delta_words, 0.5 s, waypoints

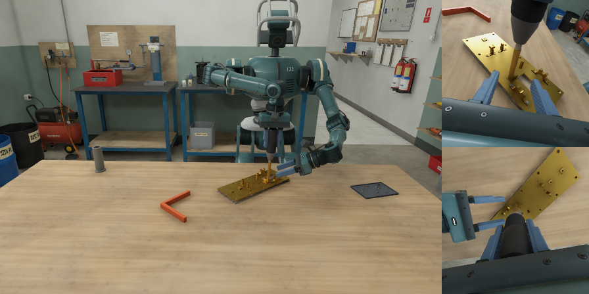R 196 399 1050, -2 100 2, -100 -2 -6, 37. L 237 514 1051, -88 44 19, 21 0 98, 56. Base. Camera 1347, 0 37 93, 100 0 0

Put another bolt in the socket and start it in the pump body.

R left 1 down 4 near 1 tipaway 0 close 10 B500500500
